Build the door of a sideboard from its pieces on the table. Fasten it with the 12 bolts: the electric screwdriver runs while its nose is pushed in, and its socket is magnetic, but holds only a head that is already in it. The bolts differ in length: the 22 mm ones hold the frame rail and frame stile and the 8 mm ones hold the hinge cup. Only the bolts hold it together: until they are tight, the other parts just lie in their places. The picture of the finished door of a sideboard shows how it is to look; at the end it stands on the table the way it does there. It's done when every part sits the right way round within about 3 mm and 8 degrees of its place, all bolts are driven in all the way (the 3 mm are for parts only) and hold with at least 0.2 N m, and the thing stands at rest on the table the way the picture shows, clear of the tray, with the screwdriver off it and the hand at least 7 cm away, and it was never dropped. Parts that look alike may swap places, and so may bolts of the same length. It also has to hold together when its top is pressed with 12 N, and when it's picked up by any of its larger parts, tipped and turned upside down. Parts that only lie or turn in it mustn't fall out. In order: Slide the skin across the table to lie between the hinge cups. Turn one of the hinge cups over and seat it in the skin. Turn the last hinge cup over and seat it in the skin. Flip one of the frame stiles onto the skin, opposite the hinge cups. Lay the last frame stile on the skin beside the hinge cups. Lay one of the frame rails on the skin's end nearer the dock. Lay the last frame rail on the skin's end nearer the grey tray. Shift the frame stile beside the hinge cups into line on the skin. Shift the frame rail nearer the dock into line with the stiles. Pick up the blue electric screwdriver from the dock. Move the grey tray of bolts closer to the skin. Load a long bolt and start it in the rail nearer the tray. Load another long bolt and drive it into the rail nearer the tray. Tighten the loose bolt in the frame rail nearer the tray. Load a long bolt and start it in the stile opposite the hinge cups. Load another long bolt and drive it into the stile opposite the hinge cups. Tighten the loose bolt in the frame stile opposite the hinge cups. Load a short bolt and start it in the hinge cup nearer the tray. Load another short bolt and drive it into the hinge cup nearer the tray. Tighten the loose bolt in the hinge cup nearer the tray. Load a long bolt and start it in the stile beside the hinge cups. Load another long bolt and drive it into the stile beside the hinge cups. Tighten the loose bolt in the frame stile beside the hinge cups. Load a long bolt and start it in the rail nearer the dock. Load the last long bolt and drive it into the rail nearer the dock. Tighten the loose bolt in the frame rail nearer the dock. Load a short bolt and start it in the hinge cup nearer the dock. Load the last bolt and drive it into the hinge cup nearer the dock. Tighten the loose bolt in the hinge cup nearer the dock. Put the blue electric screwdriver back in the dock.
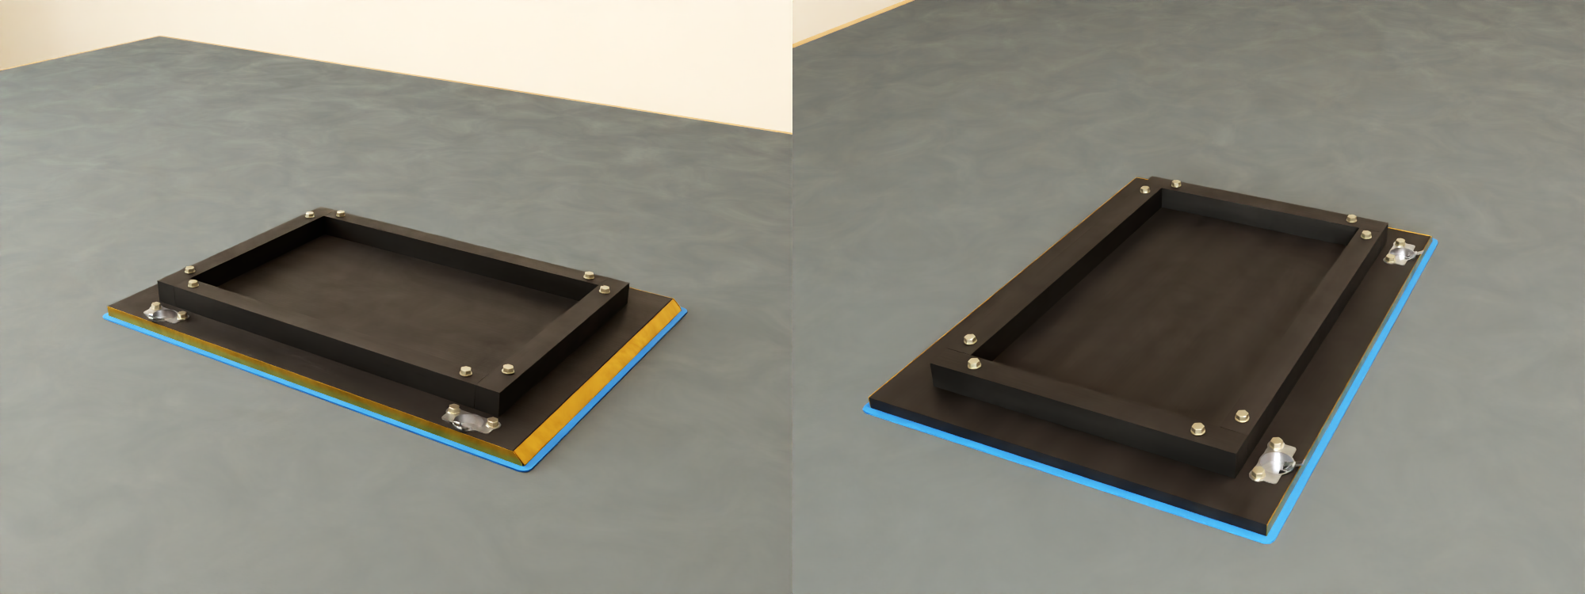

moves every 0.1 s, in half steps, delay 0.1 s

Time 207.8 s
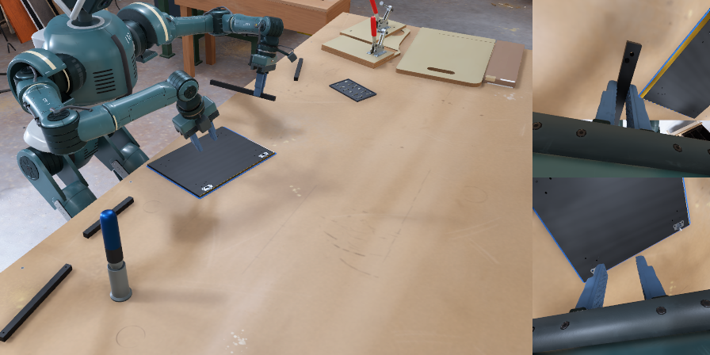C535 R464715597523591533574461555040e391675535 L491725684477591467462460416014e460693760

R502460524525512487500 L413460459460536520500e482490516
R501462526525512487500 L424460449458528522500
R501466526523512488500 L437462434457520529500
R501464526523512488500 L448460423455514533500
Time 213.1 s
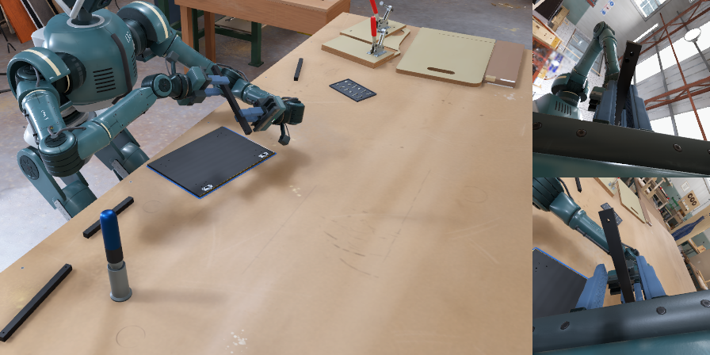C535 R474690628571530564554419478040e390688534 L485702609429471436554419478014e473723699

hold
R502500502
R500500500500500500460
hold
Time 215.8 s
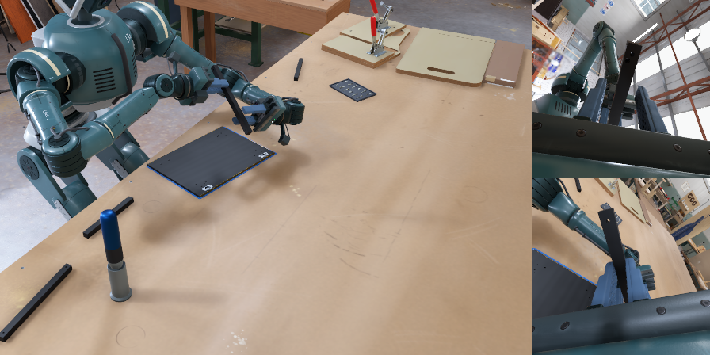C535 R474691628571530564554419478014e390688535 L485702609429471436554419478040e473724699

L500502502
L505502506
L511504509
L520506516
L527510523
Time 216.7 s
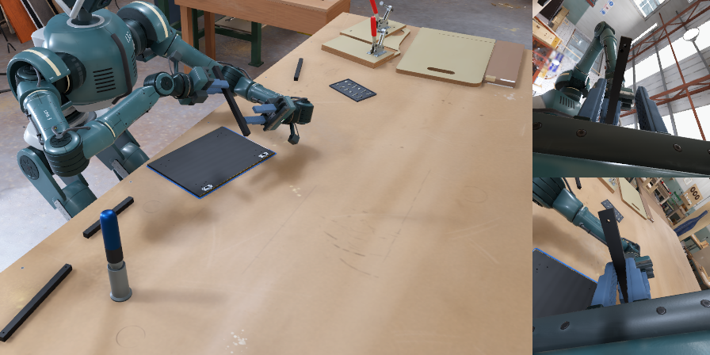C535 R474693629571535561559422477014e392688536 L493706616429471436554419478040e474721699

R493534513490522537500 Le502496498
R491542515487528546500e554464535 L502500502
R489546515485530548500
R487558515485532550500
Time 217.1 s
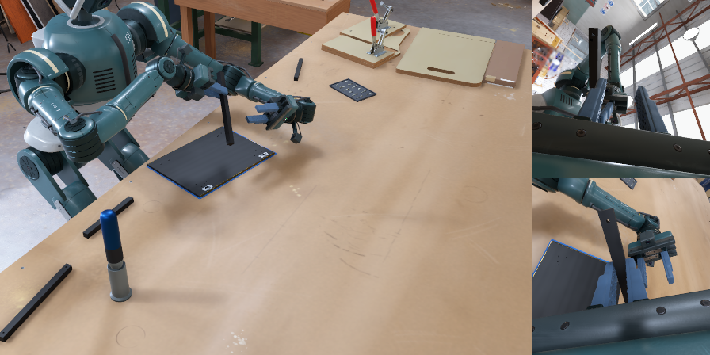C535 R472701632566562543575441470014e403681542 L494706617429471436554419478040e474722700

R488558517485530550500
R486562520485530550500
R486566518485530550500
R484570516485532550500
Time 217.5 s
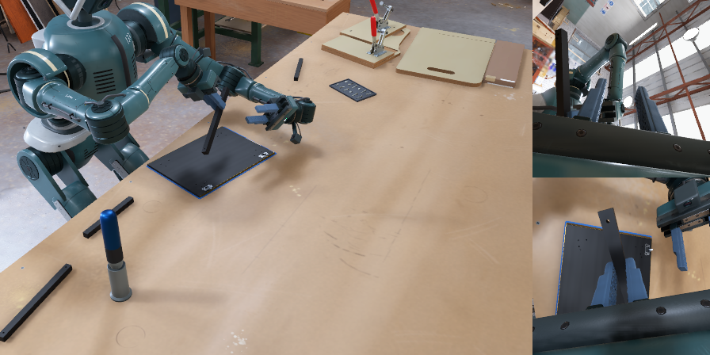C535 R470715636545586522584467456014e415676555 L494706617429471436554419478040e474722700

R482574518485532550500
R482576518485530550500
R484570516486526544500
R486560516490522537500
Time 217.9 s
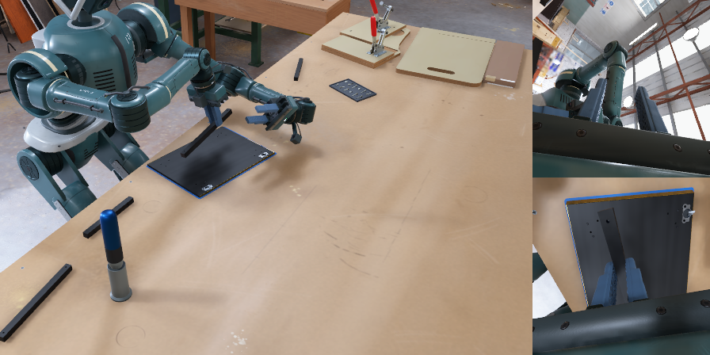C535 R466730639514599505579492440014e424679570 L494706617429471436554419478040e474722700

R489542511493516527500
R493526507496510517500
R496512504497506508500
R498504502498502502500
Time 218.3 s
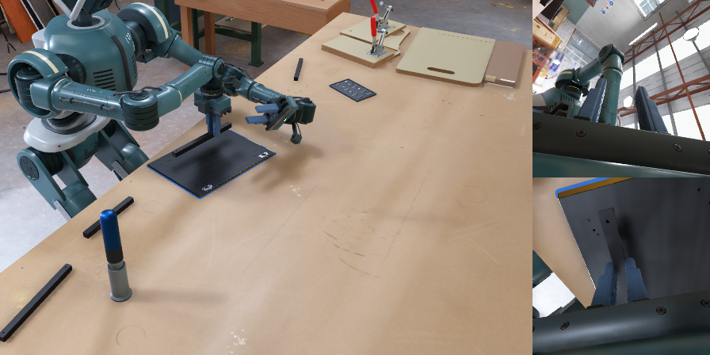C535 R464737641500600500574500433014e427682576 L494706617429471436554419478040e474722700

hold
hold
hold
hold
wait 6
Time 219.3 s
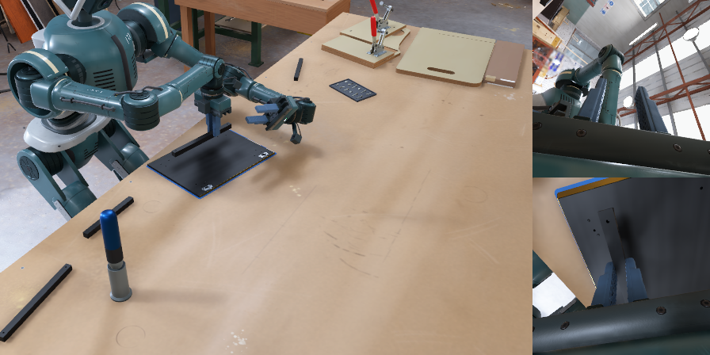C535 R464737641500600500574500433014e427682576 L494706617429471436554419478040e474722700

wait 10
R494504501
R488508503
R481514506
R475518507
R475522507
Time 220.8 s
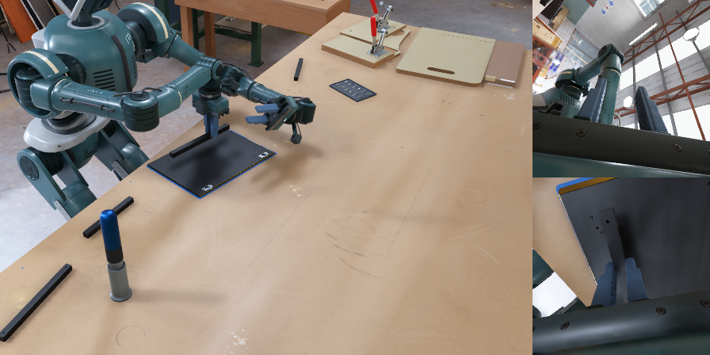C535 R461739642500600500574500433014e426684575 L494706617429471436554419478040e474722700

R477524506
R484522506
R494518503
R498512500
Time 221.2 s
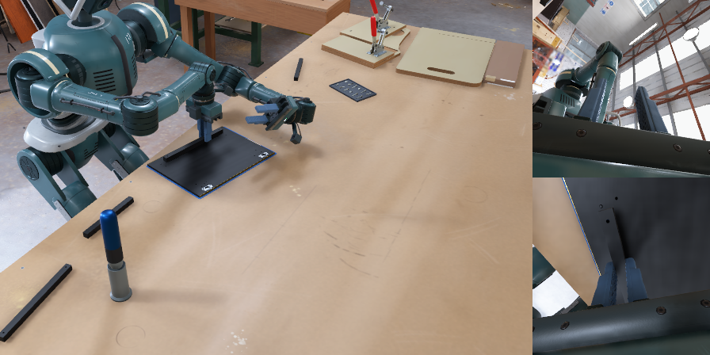C535 R457744643500600500574500433014e426686575 L494706617429471436554419478040e474722700

R498508500
R498508500500502500500
R498510500
R500508500502504500500
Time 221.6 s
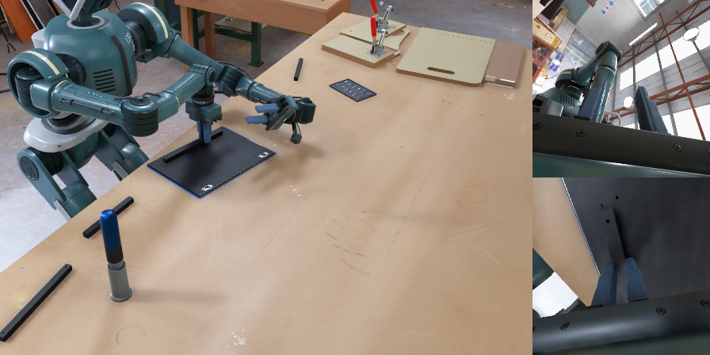C535 R457744643500600500574500433014e426686575 L494706617429471436554419478040e474722700

R500508500500506502500
hold
R498508500500506500500
hold
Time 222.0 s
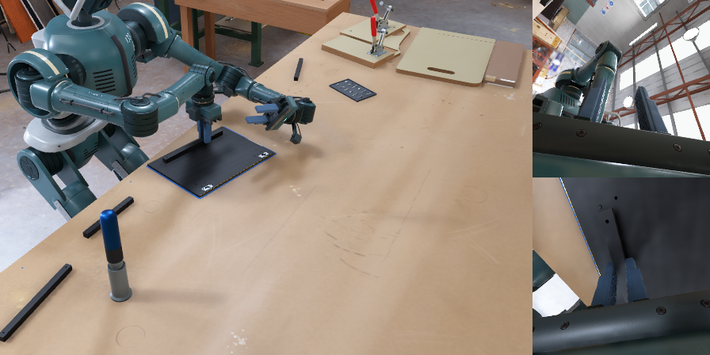C535 R457744643500600500573500432014e426686575 L494706617429471436554419478040e474722700

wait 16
R498508500500502502500
hold
R498508500500500502500
R498508500500496502500
R498506500500494502500
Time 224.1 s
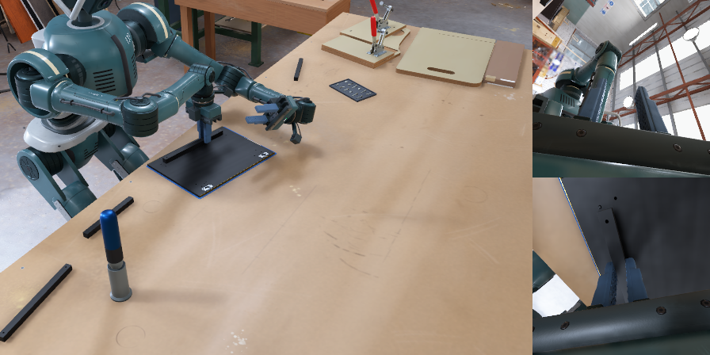C535 R457744643500600500573500432014e426686575 L494706617429471436554419478040e474722700

R498506500500494500500
R498506500500494500500
hold
R502502498500500500500
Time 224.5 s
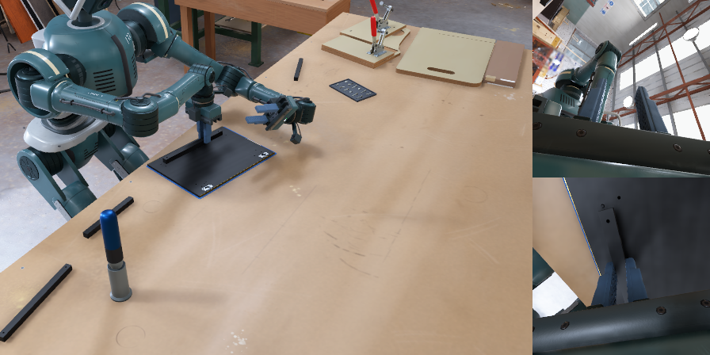C535 R457745644500600500575500434014e426686575 L494706617429471436554419478040e474722700

R502502498500502500500
R500502498500506500500
R500502498500508500500
hold
R500502498500506500500
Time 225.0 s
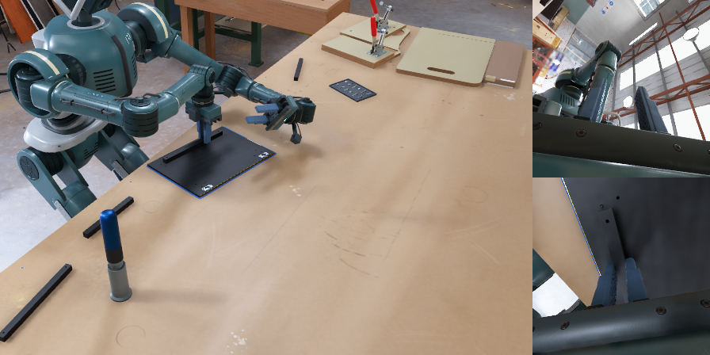C535 R457745644500600500574500432014e426686575 L494706617429471436554419478040e474722700

hold
hold
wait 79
R500502498500504500516
hold
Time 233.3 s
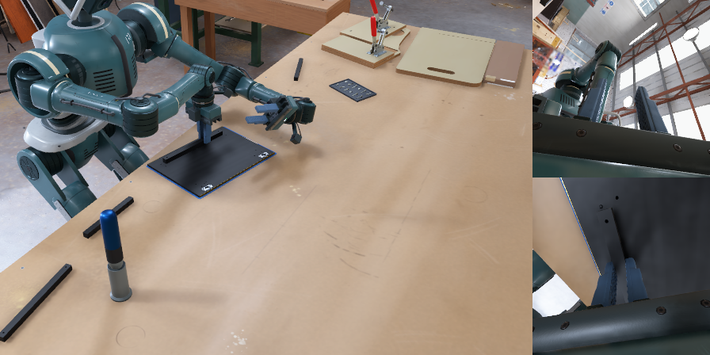C535 R457745644500600500573500432014e426686575 L494706617429471436554419478040e474722700

hold
R500498500500500500500
R500494502500498500500
R500484502500496500500
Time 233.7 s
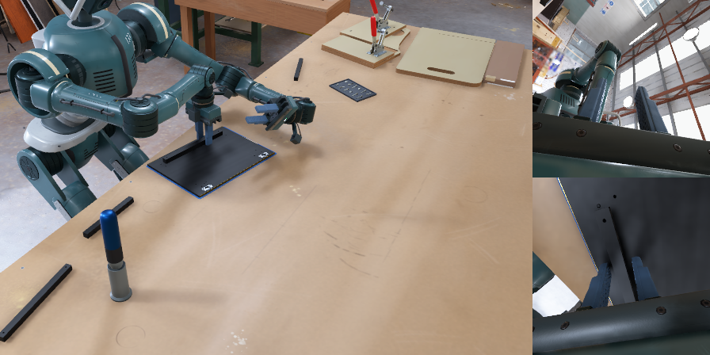C535 R457745643500600500573500431030e426686575 L494706617429471436554419478040e474722700

R500470502500496500500
R500450504502496498500
R499432510506498497500
R498418520514500497500
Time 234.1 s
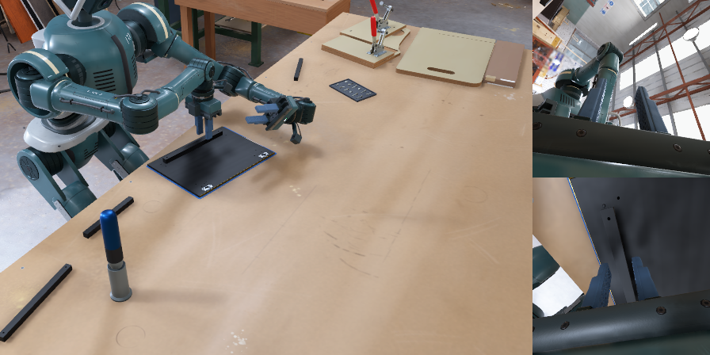C535 R457736644501600502574500433030e426681574 L494706617429471436554419478040e474722700

R499410530519502494504
R500406540523502492500
R499404546525504491500
R497404549527504489500
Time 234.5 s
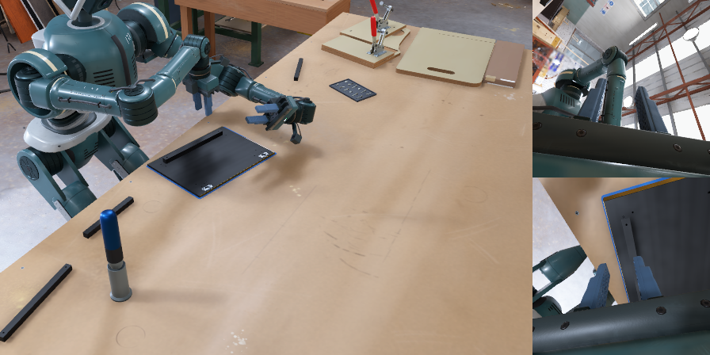C535 R457717651506598516574507433034e426675574 L494706617429471436554419478040e474722700

R499404548529502489500
R499404546529502489500
R499404544529504491500
R494400539529504491500
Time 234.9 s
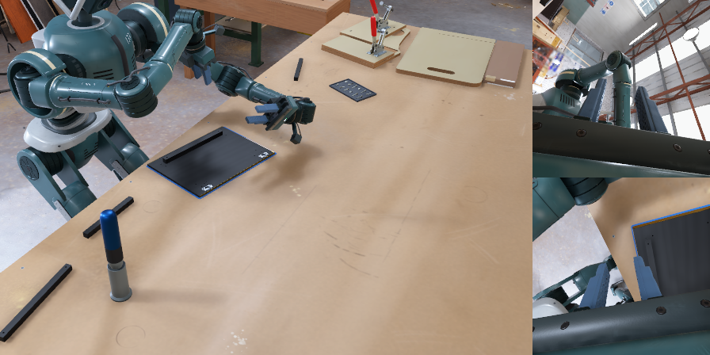C535 R456696661514592536573515433034e425669575 L494706617429471436554419478040e474722700

R491398529531502491500
R488398517531502491500
R485398508531504493500
R482398500531504493500
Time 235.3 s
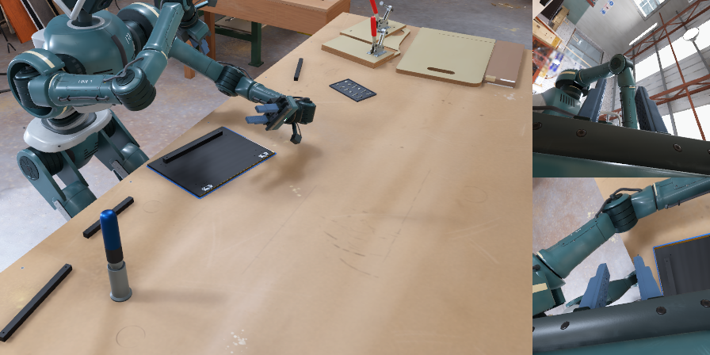C535 R454674667521581555573525436034e423665573 L494706617429471436554419478040e474722700

R479396496531504493500
R479396490531504493500e490490483
R478400484529504493500
R479404472530504495500
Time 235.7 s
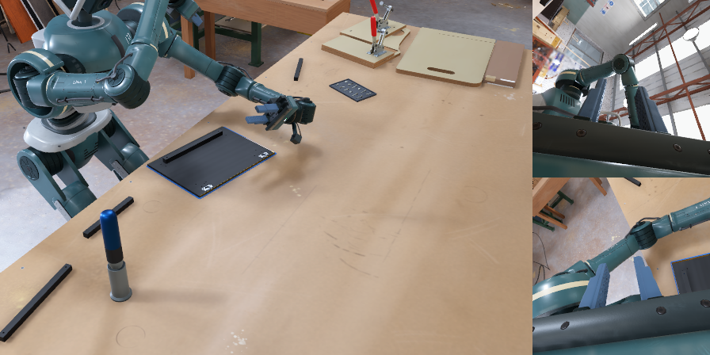C535 R449651665527564572572535441034e421662568 L494706617429471436554419478040e474721699

R478408462532506495500
R477410452532506495500
R476412446530506495500
R476420438530508495500
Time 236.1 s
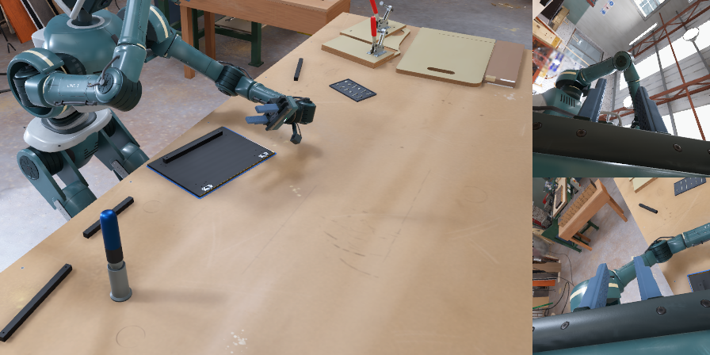C535 R444631656533546583572545447034e416662560 L494706617429471436554419478040e474721699

R477426430530510495500
R480436422528510497500
R481442415528510497500
R483452411526512497500e467530457
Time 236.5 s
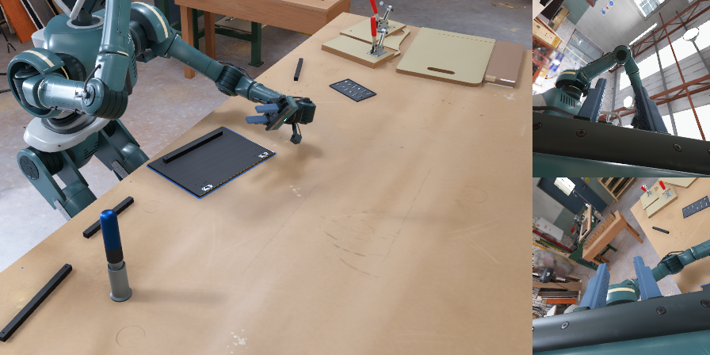C535 R440616641540526588569554452034e409665550 L494706617429471436554419478040e474721700

R484460407526514499500
R486468405524516500500
R486476401524516500500
R488486399522518502500
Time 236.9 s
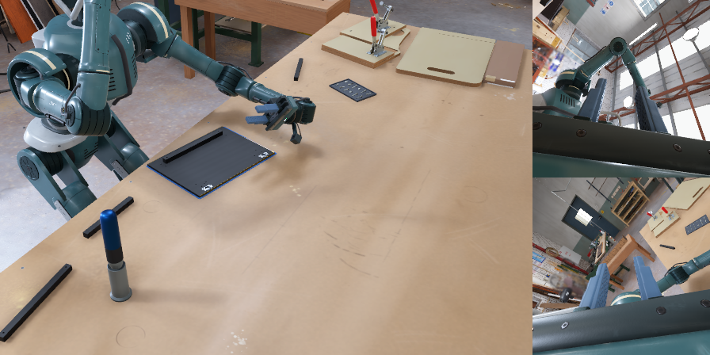C535 R436608620550509586565562456034e400672541 L494706617429471436554419478040e474721700

R489496397521518504500
R488504399519520506500e448544465
R488512399519522506500
R488520399517522508500
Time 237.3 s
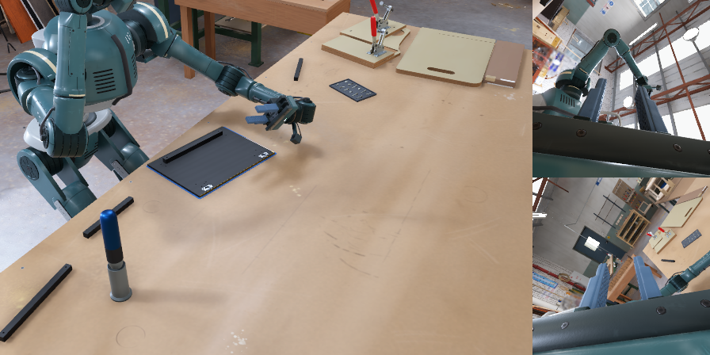C535 R433607598562497578557571457034e388681533 L494706617429471436554419478040e474721699

R488528399517522508500
R488536403515524511500
R488542405513524513500
R486546405514524515500e428540487
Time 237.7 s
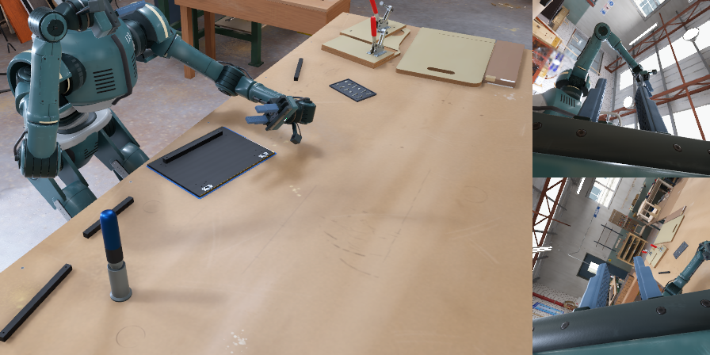C535 R431614576575493566544579458034e372691528 L494706617429471436554419478040e474721700

R484552407514526517500
R483558411512526521500
R481564415510526521500e428532501
R482570419508526523500
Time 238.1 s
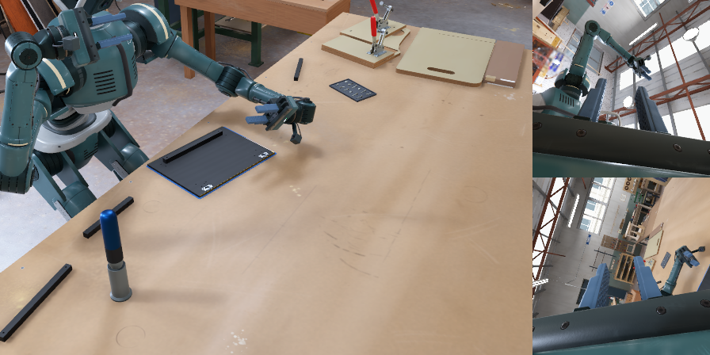C535 R427626556587498550525588460034e356699527 L494706617429471436554419478040e475722700

R480574422509528525500
R474578426509528529500e445528514
R473584430509526531500
R471586435509526533500
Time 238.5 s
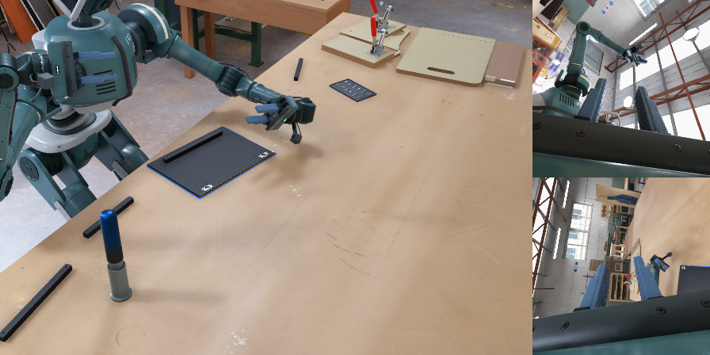C535 R422642540594513532499593464034e344706530 L494706617429471436554419478040e474721700

R469590437507526533500
R466590441508526535500
R462594446508524539500
R459594452508524541500 L500500500
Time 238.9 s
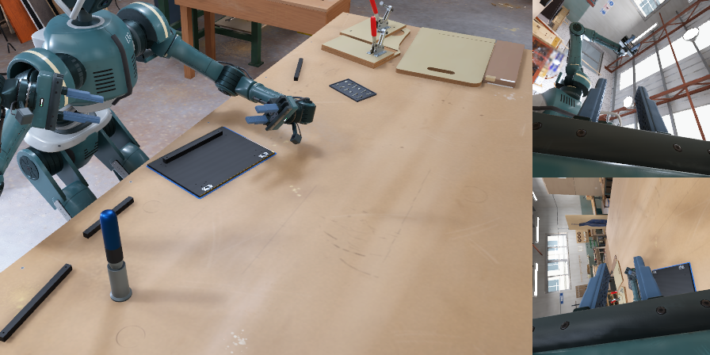C535 R415661526592535515470591473034e336711533 L494706617429471436554419478040e474721700

R458596458508524541500
R454598462508524543500e463510514
R450598465508524543500e443496516
R446594467508522543500e432482519
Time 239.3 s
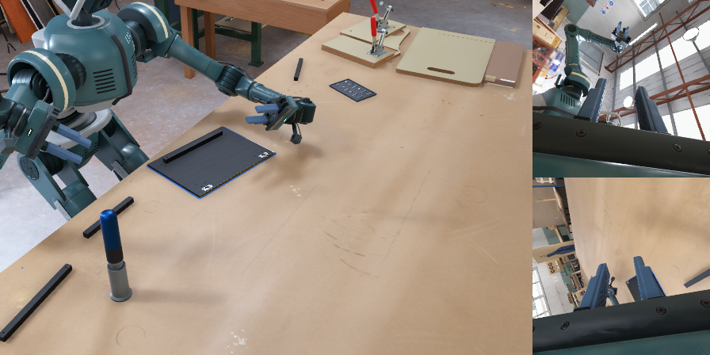C535 R405682517579561503440579487034e327713537 L494706617429471436554419478040e474722700

R445592471509522545500e436474521
R443594476509522545500e448480519
R440596482510522543500e452484521
R434592487510522543500e450480521
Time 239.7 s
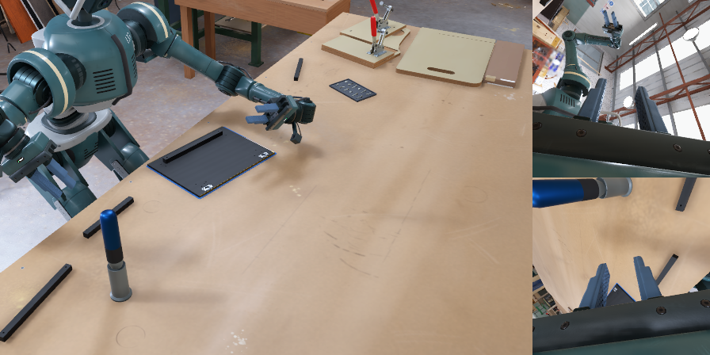C535 R393703512555583497417555503034e315709541 L494706617429471436554419478040e474722700

R431588491508522543500e454476521
R425584496508522543500e458478522
R421580496508522541500e464484522
R425572498506522540500
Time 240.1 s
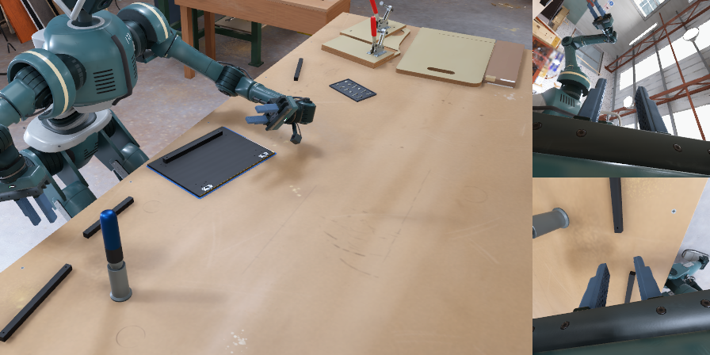C535 R377722510526596497406526521034e306705546 L494706617429471436554419478040e474721700

R434562499506518536500
R448546501505514526500
R464532500504510518500
R480518500503506510500
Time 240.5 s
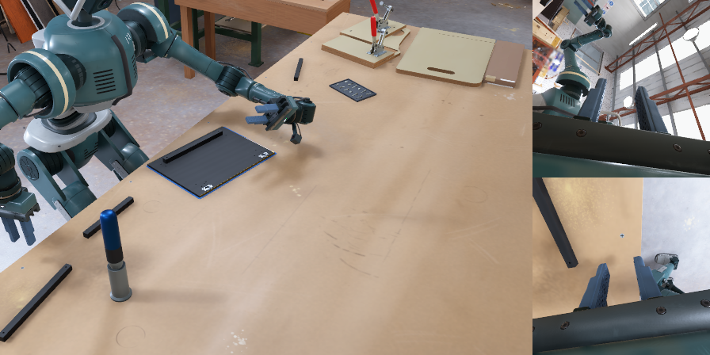C535 R364734510504600499406504534034e303705549 L494706617429471436554419478040e474722700

hold
R500502500500500502500
R502500500
hold
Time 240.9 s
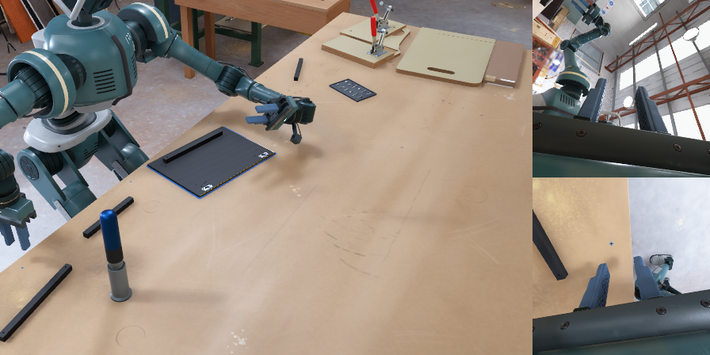C535 R363735510500600500407500536034e303705548 L494706617429471436554419478040e474722700

hold
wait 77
R504494498498500498500
R510484495498498498500
R521466488496496496500
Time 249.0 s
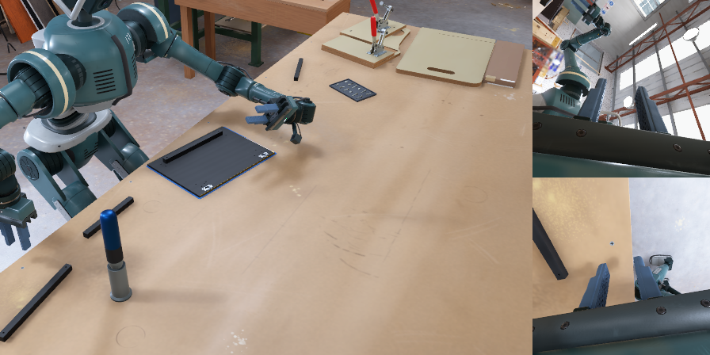C535 R364734509501600499406501535034e304704548 L494706617429471436554419478040e474722700

R532450481493494493500
R544434475491492491500
R551422473489490489500
R555414470487490489500
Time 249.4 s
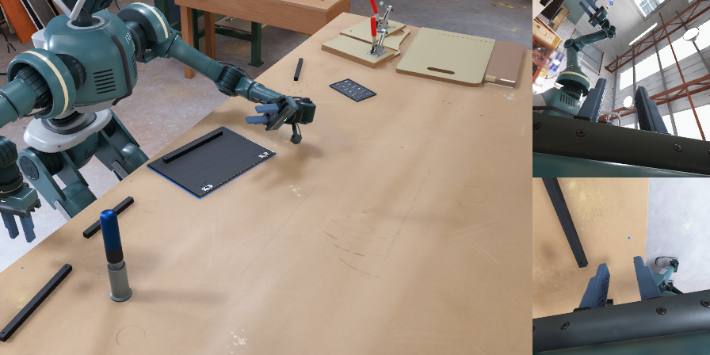C535 R371723505506600494405507530034e309698541 L494706617429471436554419478040e474722700

R553412472489492487500
R548408477489492487500
R540406482487492489500
R535402484487494489500
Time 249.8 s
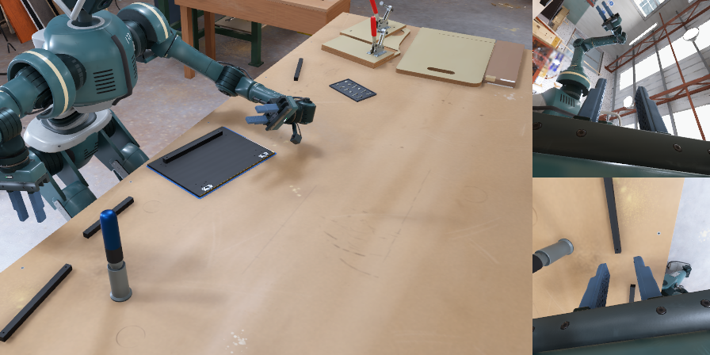C535 R382703500515598486404518523034e316686535 L494706617429471436554419478040e474722700

R527400485489496489500
R517400488489498489500
R507400489489500489500
R495418488493502491500
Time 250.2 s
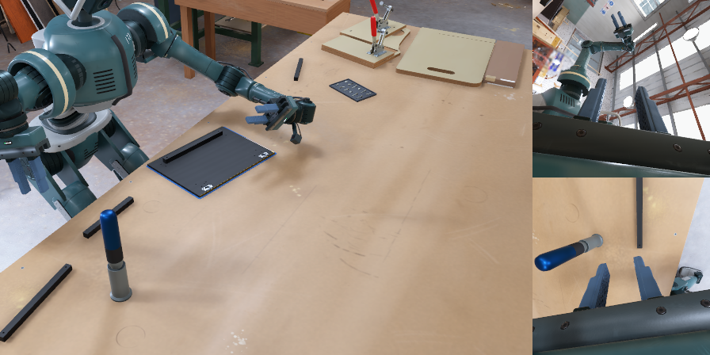C535 R387681497523595478406528518034e321676532 L494706617429471436554419478040e474722700

R485446489497504494500
R481468490500506496500
R481472490500506496500
R479476488502506496500e494488505
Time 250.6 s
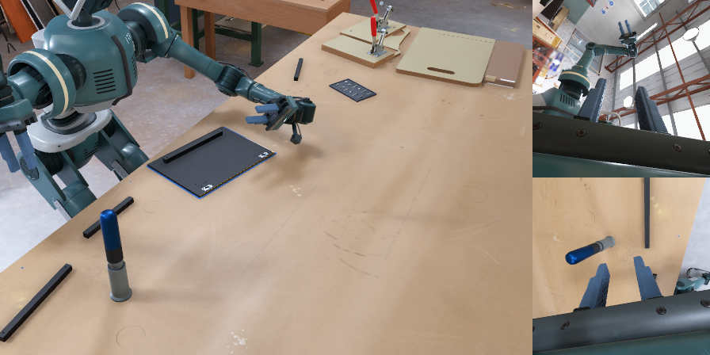C535 R384670494527593475408532521034e322672532 L494706617429471436554419478040e474722700

R472490485506508497500e487490507
R466502481508510497500e483496508
R464512480510510497500e483500508
R468524481512508499500e486508505
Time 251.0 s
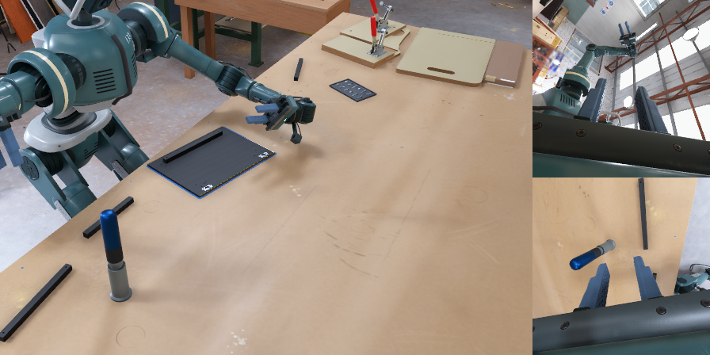C535 R378668491528593478410534528034e319671534 L494706617429471436554419478040e474721699

R474536483514506501500e490512503
R478542484514506503500e492516503
R480546486514506503500e492512503
R487556489517504504500e487502507
